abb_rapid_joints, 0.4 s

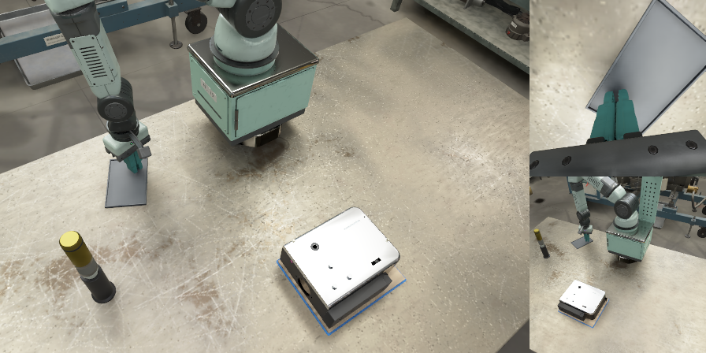R joints 94 54 2 133 19 -7 52, -9 -349 18, 0 0 -100, 29 -96 0, 6. Camera 662 -489 829, -46 40 -80, 57 82 8
MoveAbsJ [93.7,53.6,2.5,132.7,19.0,-6.7,52.3], vmax, fine, tool0;
g_MoveTo 6.0;

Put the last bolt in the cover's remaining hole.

MoveAbsJ [91.3,50.2,1.8,134.0,17.4,-4.1,50.2], vmax, fine, tool0;
g_MoveTo 0.0;
